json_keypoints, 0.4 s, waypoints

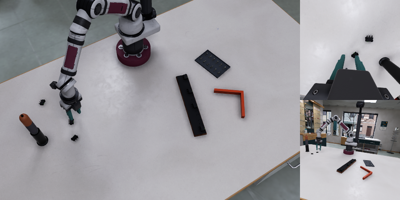R 202 -394 53, -6 -8 -99, 33 -94 6, 32. Camera 888 -409 1184, -44 25 -86, 50 86 -1
{"arm": {"points": [208.8, -384.7, 172.0, 193.2, -369.9, 51.1, 210.0, -419.0, 54.1]}}

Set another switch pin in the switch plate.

{"arm": {"points": [204.1, -413.4, 154.2, 206.1, -390.1, 33.6, 197.1, -441.2, 34.8]}}
